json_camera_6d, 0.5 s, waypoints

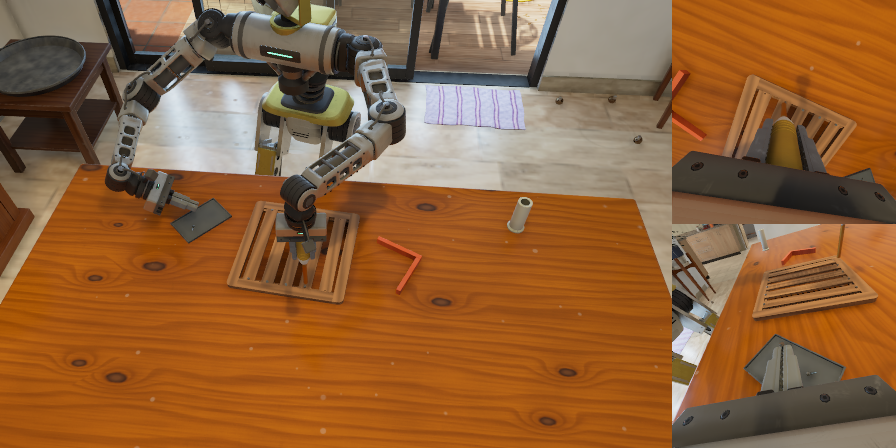R -401 -51 1486, 88 35 33, -7 76 -64, 2. L -77 70 1257, 0 64 77, -100 1 -1, 31. Base. Camera 1171, 0 -64 -77
{"right": {"position": [-0.401, -0.051, 1.486], "rotation": [0.476, -0.538, -0.696, -0.072, 0.765, -0.640], "gripper": 0.002}, "left": {"position": [-0.077, 0.070, 1.257], "rotation": [0.020, 0.766, -0.643, -1.000, 0.014, -0.014], "gripper": 0.031}, "base": [0.000, 0.000, 0.000]}

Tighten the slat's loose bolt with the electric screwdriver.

{"right": {"position": [-0.400, -0.051, 1.486], "rotation": [0.476, -0.538, -0.696, -0.072, 0.765, -0.641], "gripper": 0.000}, "left": {"position": [-0.078, 0.075, 1.259], "rotation": [0.020, 0.756, -0.654, -1.000, 0.014, -0.015], "gripper": 0.021}, "base": [0.000, 0.000, 0.000]}
